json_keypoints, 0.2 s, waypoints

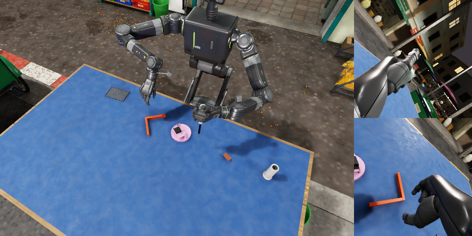R 494 -157 142, 0 0 -100, 100 -1 0, 32, tips 15 14 124, 15 79 125, 6 43 74, -10 40 66, -21 39 59. L 565 135 337, -1 -98 22, -99 -1 -11, 0, tips 66 -95 79, 22 -50 89, 5 -46 85, -11 -41 79, -29 -47 75. Base. Camera 1137 347 1065, -52 -27 -81, -45 89 -1
{"right": {"points": [493.7, -157.0, 262.1, 467.7, -156.3, 142.1, 519.4, -156.8, 142.1], "thumb": [15.3, 14.4, 124.2], "index": [15.4, 78.8, 125.4], "middle": [6.4, 43.5, 74.4], "ring": [-9.9, 40.3, 65.8], "little": [-21.4, 39.1, 59.5]}, "left": {"points": [566.3, 251.8, 310.5, 554.9, 134.6, 335.4, 574.8, 134.8, 337.7], "thumb": [65.6, -95.3, 78.9], "index": [21.7, -50.4, 89.1], "middle": [5.1, -46.2, 84.8], "ring": [-11.2, -41.2, 79.1], "little": [-29.0, -47.3, 75.0]}, "base": [0.0, 0.0, 0.000]}

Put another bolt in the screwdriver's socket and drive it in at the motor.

{"right": {"points": [492.3, -158.0, 262.5, 466.3, -157.4, 142.5, 518.3, -157.8, 142.5], "thumb": [15.4, 14.5, 124.2], "middle": [6.5, 43.3, 73.7], "ring": [-9.9, 40.4, 65.1], "little": [-21.3, 39.1, 59.5]}, "left": {"points": [564.9, 250.3, 312.5, 553.4, 133.0, 336.9, 573.2, 133.2, 339.2], "thumb": [64.9, -94.9, 80.6], "index": [21.8, -49.4, 84.3], "middle": [5.1, -46.2, 79.3], "ring": [-11.3, -41.8, 74.5], "little": [-29.0, -46.8, 73.4]}, "base": [-0.2, -54.4, 0.000]}
